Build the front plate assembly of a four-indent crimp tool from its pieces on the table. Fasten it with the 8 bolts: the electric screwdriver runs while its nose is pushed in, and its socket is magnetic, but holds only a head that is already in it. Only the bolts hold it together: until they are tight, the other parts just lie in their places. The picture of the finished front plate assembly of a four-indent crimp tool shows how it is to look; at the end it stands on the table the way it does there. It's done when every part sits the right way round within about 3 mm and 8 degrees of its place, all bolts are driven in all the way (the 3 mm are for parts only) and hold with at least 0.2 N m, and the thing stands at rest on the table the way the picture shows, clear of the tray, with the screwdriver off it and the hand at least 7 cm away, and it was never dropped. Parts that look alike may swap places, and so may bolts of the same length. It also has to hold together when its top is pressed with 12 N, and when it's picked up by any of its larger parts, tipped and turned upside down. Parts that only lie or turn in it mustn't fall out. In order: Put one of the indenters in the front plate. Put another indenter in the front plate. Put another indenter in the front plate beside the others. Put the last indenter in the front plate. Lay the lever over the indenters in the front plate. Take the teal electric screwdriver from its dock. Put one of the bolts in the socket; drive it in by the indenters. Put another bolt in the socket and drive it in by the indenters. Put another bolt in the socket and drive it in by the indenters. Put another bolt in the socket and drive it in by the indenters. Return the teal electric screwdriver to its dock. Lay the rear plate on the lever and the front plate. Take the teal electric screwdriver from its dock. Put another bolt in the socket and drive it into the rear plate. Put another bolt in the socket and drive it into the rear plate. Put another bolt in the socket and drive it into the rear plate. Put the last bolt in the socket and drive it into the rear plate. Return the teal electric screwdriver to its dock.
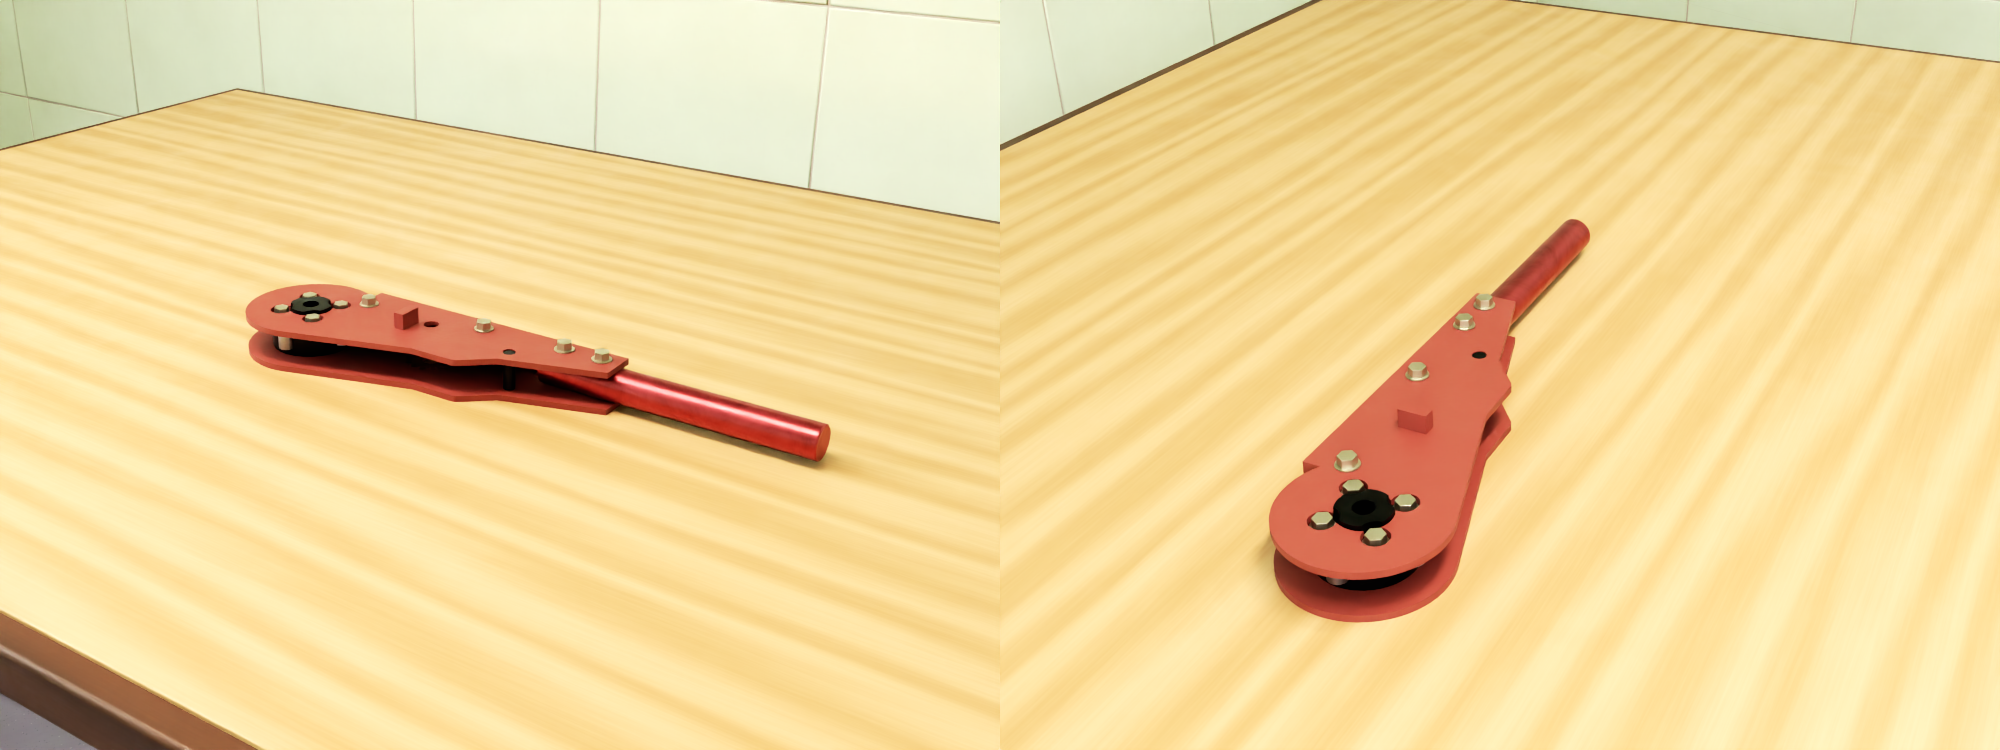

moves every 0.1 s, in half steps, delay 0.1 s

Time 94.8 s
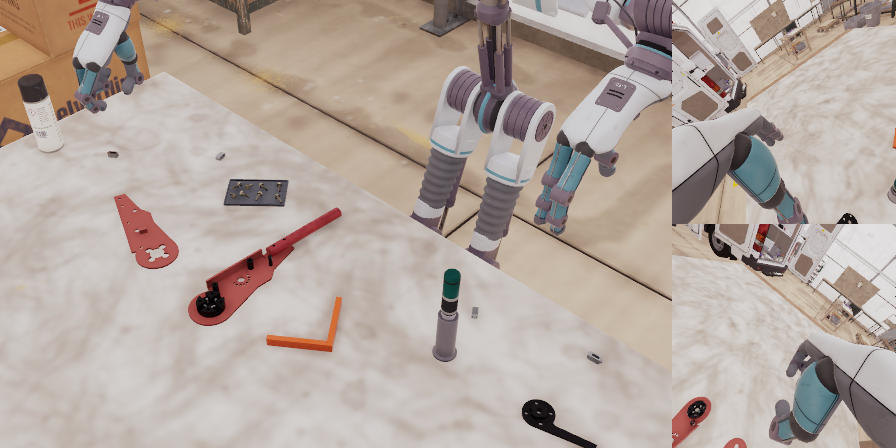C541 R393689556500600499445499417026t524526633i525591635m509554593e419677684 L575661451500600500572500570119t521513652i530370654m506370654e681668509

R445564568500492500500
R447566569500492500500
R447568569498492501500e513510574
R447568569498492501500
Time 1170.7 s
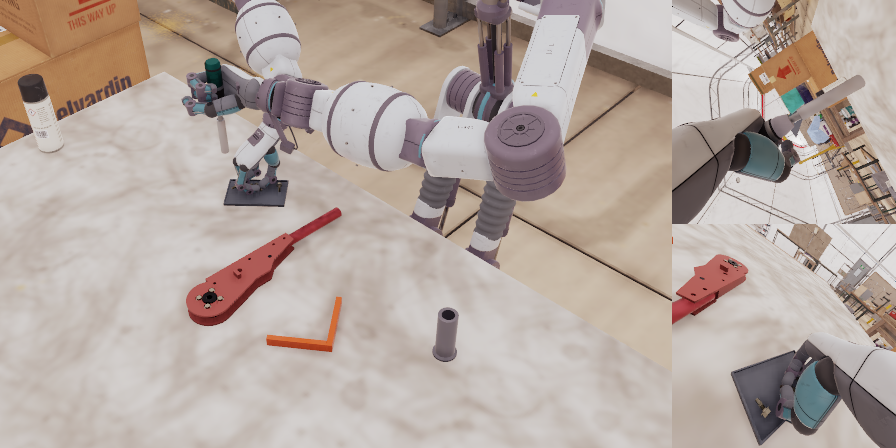C541 R447799627501600500414500449000t524549632i528568634m508556578e442692741 L420699574404501473527509404000t547424628i530450581m507450580e569680496

Rt501502500i500498500m500500501
Rm500499503
Rm500499504
Rt501502499
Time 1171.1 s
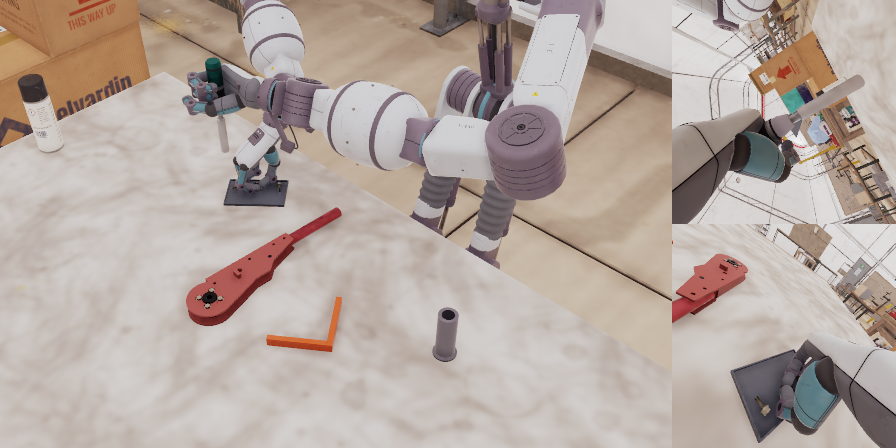C541 R446799628500600500414500450000t524549632i527568635m508555581e447696745 L420699575404501473527509404000t547424628i530450581m508450580e569680496

Rm500500502
Rm500500502
R498500501m500500502 Li501492492
R500492500m500499503
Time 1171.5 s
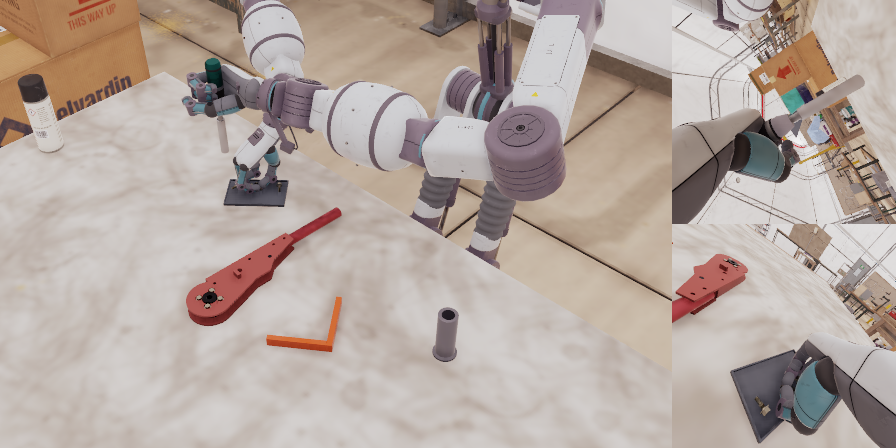C541 R446799628500600500414500450000t524549632i527568635m508555583e447696745 L420699575404501473527509404000t547424628i530450581m508450580e569680496

R500482500m500499503
R500468500i501497498m500500503
R499454498t501503499i501496498 Li501492493
R500442494503494503500t501504498
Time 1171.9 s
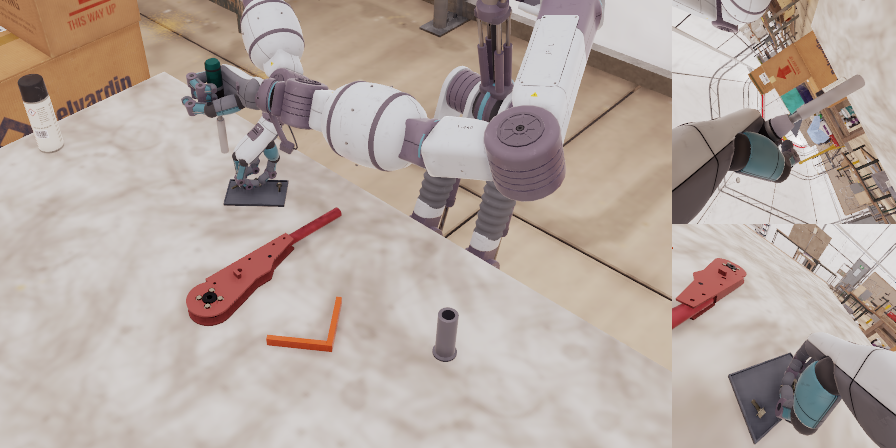C541 R446793628500600500414500450000t525549632i528568635m508554587e446693746 L420699575404501473527509404000t547424628i530450581m508450580e569680496

R499440487505486509500i501495498
R499454481509476512500t501505498m500500499
R497470475512470515500i501495497
R498480473515468516500t501507497i501494497
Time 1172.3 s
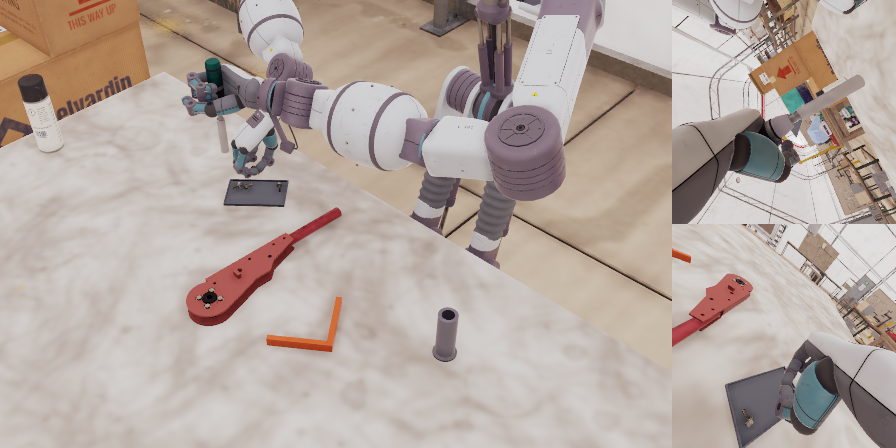C541 R446784625494600504420497440000t525549633i528568635m508555587e445690746 L420699575404501473527509404000t547424628i530450581m508450580e569680496

R498482473513468517500i501493496m500500499 Li500492493
R499482475513466517500t501508496
R498480473513466517500i501492496m500500499 Li501491492
R498482473513466517500t501509496i501492495e488500481
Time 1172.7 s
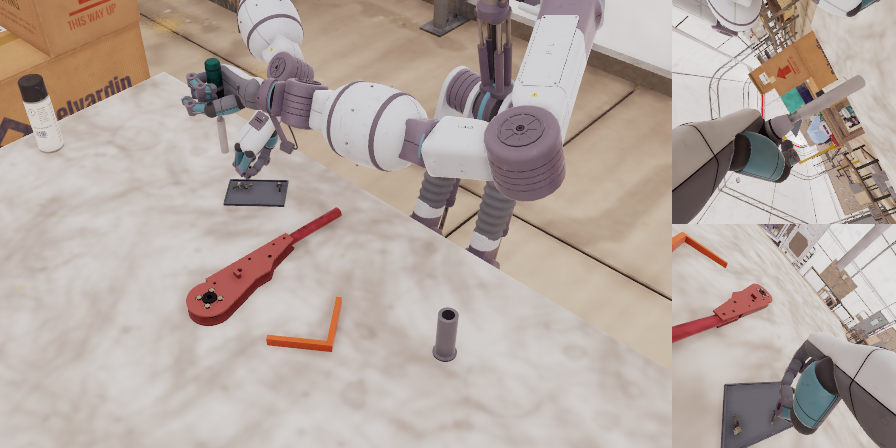C541 R445779619478597511440495420000t525549633i528568635m509555586e443693741 L420699575404501473527509404000t547424628i529450581m507450580e569680496

R498482473511468517500i501491495m500500499
R499482475509468518500t501510495m500500499 Li501492493m501496497
R500484477509466518500i502490494
R497484475507466519500t501510495m500500499
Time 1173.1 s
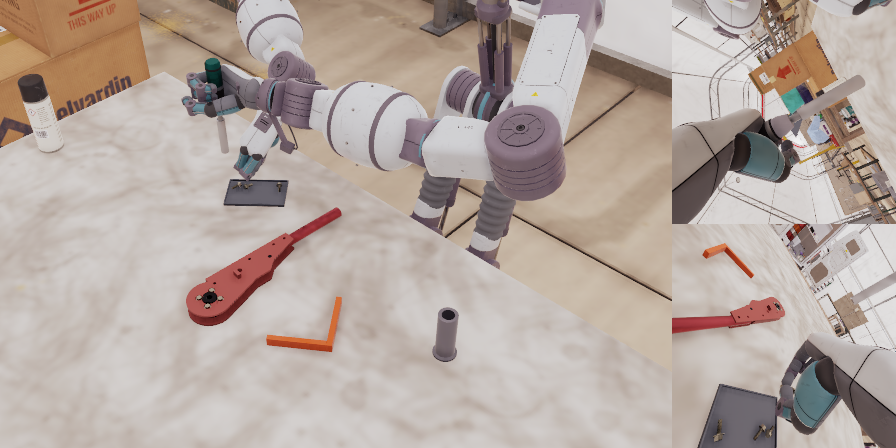C541 R444776614463592510461495408000t525549633i527568635m509555585e441693738 L420699575404501473527509404000t547424628i529450581m508450580e569680496

R497484475505466519500t501511494i502489493m500500499
R497484475503466520500t502512494m500500498
R498482477503466520500i503488493
R498482477501468521500t502512493
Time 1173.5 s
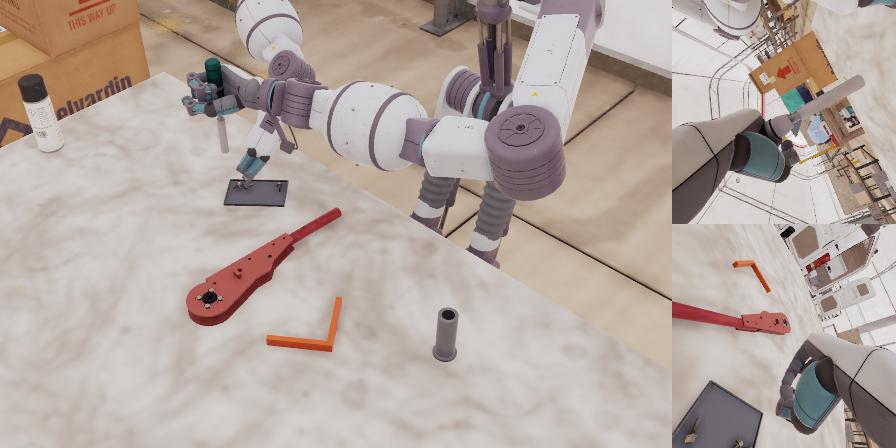C541 R442772609448586503485494401000t525550633i528568635m509555583e440692738 L420699575404501473527509404000t547424628i529450581m508450580e569680496

R499484479500468522500t502513493i502487492
R497484480499468520500t502513492i499487491m500500499e495484504 Lm500496497
R496484478499466520500t502514492i497487492
R496482478497466520500i499486491
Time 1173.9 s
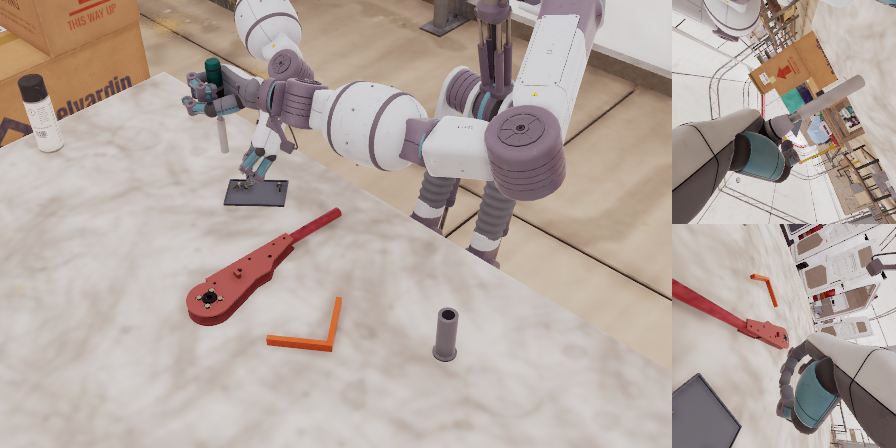C541 R441768603437577490509494401000t523550633i528568635m509555582e439689738 L420699575404501473527509404000t547424628i529450581m508450580e569680496

R498484477495466521500t505515492m500501499
R497484480495466521500t505515491i502485490
R495486482494466519500t505516491m500500499 Li502492493m500497497
R494484483492466518500t505517490i504484489m500500499
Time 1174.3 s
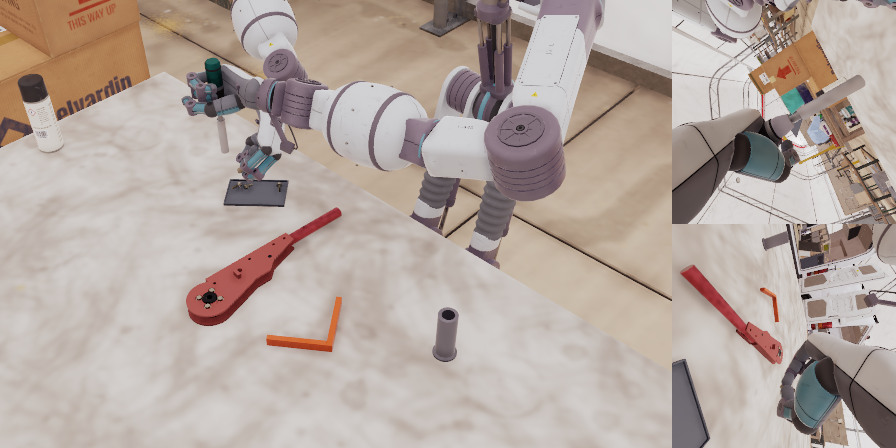C541 R440764598431566471533494406000t524550633i527568635m509556581e439686740 L420699575404501473527509404000t547424628i530450581m508450580e569680496

R495484481490466519500
R495484481490466519500i504483489m500500499
R492484479489466517500t505518489i504483488m500500499
R492482479487466516500 Lm499496497
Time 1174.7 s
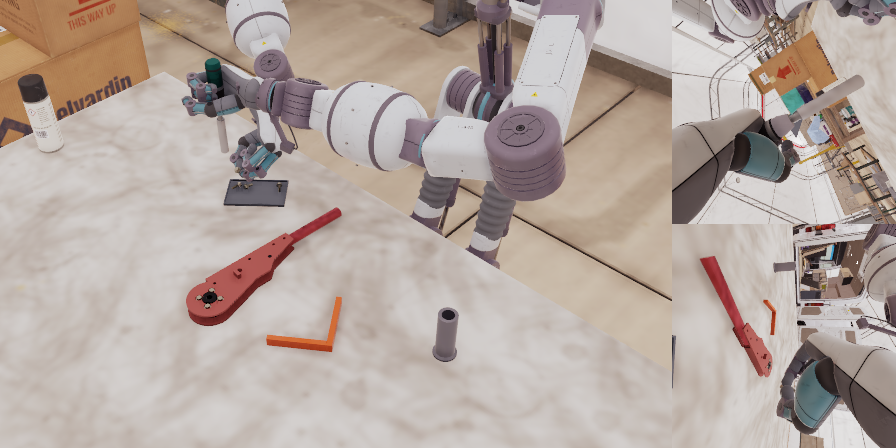C541 R439761594432556453553494415000t524550633i527568635m509555580e440684742 L420699575404501473527509404000t547424628i530450581m508450580e569680496

R492484479486468514500
R494488483487474511500m500500499
R494490485489478511500e518524513 Li501492493
R497490486490480508500
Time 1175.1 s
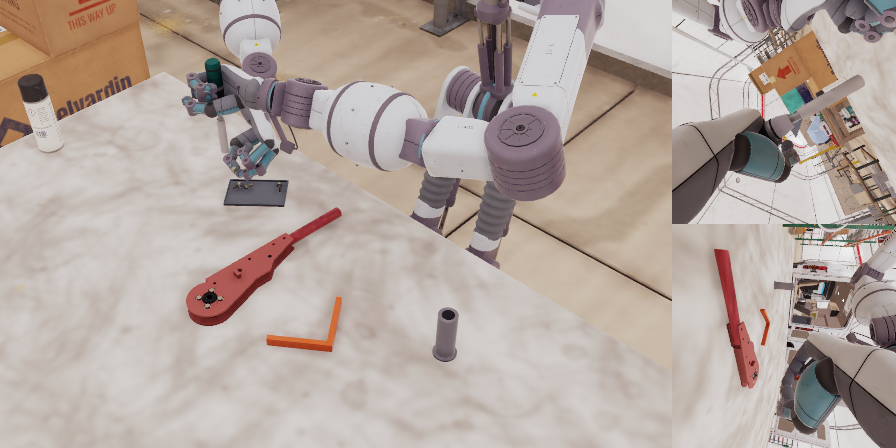C541 R438757589439544434571492430000t524550633i527568635m509555579e443686746 L420699575404501473527509404000t547424628i530450581m507450580e569680496

R500490483492482507500 Lm500496497
R502496489493488505500
R498496494495492504500 Lm501496497
R496498500498494505500e555570515
